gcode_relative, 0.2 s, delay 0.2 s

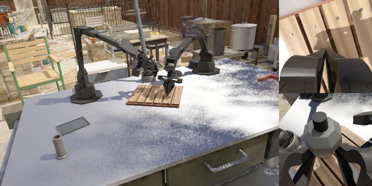R 195 -26 137, -15 68 -72, 97 22 0, 31. L 349 -19 32, 13 -22 -97, -86 -52 0, 0. Camera 1384 -551 574, -86 29 -41, 35 93 -8

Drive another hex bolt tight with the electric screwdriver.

T1 G91 G1 X-1.5 Y-1.5 Z10.7 A0.1 B0.3 C0.0 S26.1
